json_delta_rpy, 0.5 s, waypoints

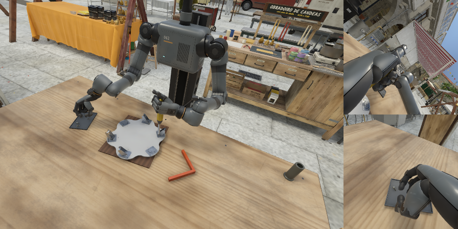R 615 -277 62, 38 22 -90, 22 -97 -14, 3, tips 17 33 108, 25 60 109, 6 44 75, -13 40 66. L 456 62 256, -36 -92 15, -93 34 -14, 0, tips 70 -93 79, 24 -38 70, 6 -37 69, -12 -33 65. Camera 1036 405 690, -72 -30 -63, -46 88 11

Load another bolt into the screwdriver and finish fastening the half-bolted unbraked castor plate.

{"right": {"position": {"x": 20.2, "y": -26.4, "z": -29.1}, "rotation": {"roll": -12.5, "pitch": 12.9, "yaw": -17.8}, "thumb": {"thumb_x": 0.0, "thumb_y": 0.1, "thumb_z": 0.0}, "index": {"index_x": 0.1, "index_y": -0.7, "index_z": 0.0}, "middle": {"middle_x": 0.0, "middle_y": 0.0, "middle_z": 0.1}, "ring": {"ring_x": -0.2, "ring_y": 0.2, "ring_z": -0.7}}, "left": {"position": {"x": -0.2, "y": 0.0, "z": -1.3}, "rotation": {"roll": 0.5, "pitch": -0.2, "yaw": -0.1}, "thumb": {"thumb_x": -2.7, "thumb_y": -1.3, "thumb_z": -0.4}, "index": {"index_x": 0.0, "index_y": -1.4, "index_z": -4.3}, "middle": {"middle_x": 0.0, "middle_y": -2.5, "middle_z": -5.8}, "ring": {"ring_x": 0.0, "ring_y": -2.6, "ring_z": -5.3}}}
